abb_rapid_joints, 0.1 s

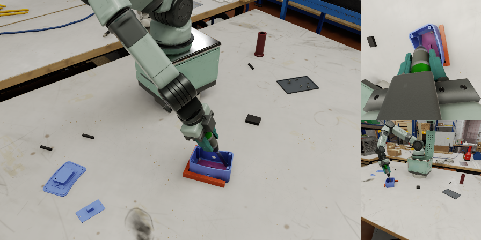R joints 75 57 52 116 -31 34 -33, 383 -184 140, 14 42 -90, 43 -84 -33, 35. Camera 874 -688 816, -59 48 -65, 63 78 0
MoveAbsJ [74.5,57.5,52.1,115.6,-31.0,34.1,-32.6], vmax, fine, tool0;
g_MoveTo 34.6;

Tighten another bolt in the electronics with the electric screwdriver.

MoveAbsJ [78.5,60.9,54.2,113.7,-29.6,37.1,-36.9], vmax, fine, tool0;
g_MoveTo 0.0;
